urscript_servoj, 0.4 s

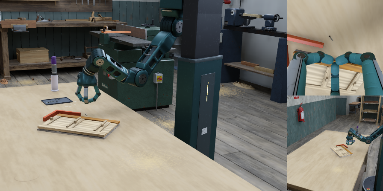R joints -87 38 87 -38 -107 -126, 168 489 69, -2 -1 -100, -96 -27 2, 6, tips 0 -13 133, 9 5 132, -9 5 131. Torso joints 555. Base. Camera -1281 1561 593, 68 -68 -26, -70 -71 3
servoj([-1.5164, 0.6605, 1.5184, -0.6643, -1.8592, -2.1956])
rq_move(245)
set_thumb([0.000, -0.013, 0.133])
set_index([0.009, 0.005, 0.132])
set_middle([-0.009, 0.005, 0.131])
set_torso([0.555])
set_base([0.000, 0.000, 0.0000])

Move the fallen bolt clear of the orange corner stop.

servoj([-1.4984, 0.7061, 1.3374, -0.7257, -1.8648, -1.9675])
rq_move(224)
set_thumb([0.000, -0.018, 0.136])
set_index([0.015, 0.009, 0.136])
set_middle([-0.015, 0.009, 0.136])
set_base([0.000, 0.000, -0.0001])
